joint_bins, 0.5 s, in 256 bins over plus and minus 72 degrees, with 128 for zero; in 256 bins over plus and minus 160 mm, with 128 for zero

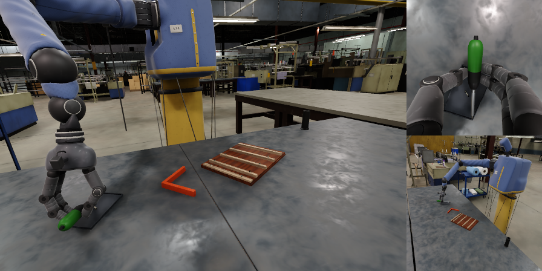R joints 85 50 -119 83 -49 -12 -139, 846 -497 52, 23 -10 -97, -14 -99 7, 23, tips 0 -23 176, 15 22 177, -15 23 177. Torso joints 843. Base. Camera 1343 -292 374, -91 27 -31, 30 95 -6

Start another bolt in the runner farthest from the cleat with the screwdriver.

125 135 131 126 139 143 118 13 128 128 128 128 128 128 128 128 128 128 128 128 128
